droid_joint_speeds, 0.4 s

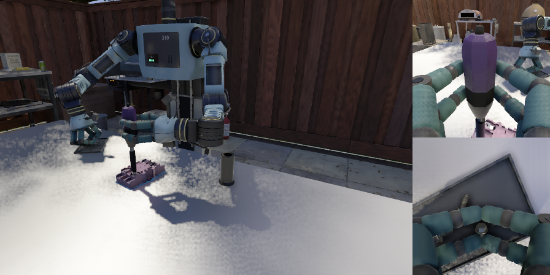R joints 41 37 -59 96 65 -82 34, 443 -114 2, -6 26 -96, 98 22 0, 0, tips 19 -6 109, 19 6 109, -19 7 108, -19 -6 108. L joints 27 16 22 66 93 -98 5, 554 245 176, 31 -95 -2, -95 -31 -1, 27, tips 18 20 130, 19 -23 131, -19 -23 131, -19 20 130. Torso joints 670. Base. Camera 998 734 375, -82 -47 -34, -50 87 1

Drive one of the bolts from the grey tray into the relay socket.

[0.00, 0.00, 0.00, 0.00, 0.00, 0.00, 0.00, 1.00, 0.000, 0.000, 0.000, 0.000, 0.000, 0.000, 0.000, 0.000, 0.000, 0.000, 0.000, 0.000, 0.00, 0.00, -0.01, 0.01, -0.01, 0.01, 0.01, 0.89, 0.000, 0.000, 0.000, 0.003, 0.000, -0.003, 0.000, 0.000, 0.000, 0.000, 0.000, 0.000, 0.000, 0.000, 0.000, 0.000]
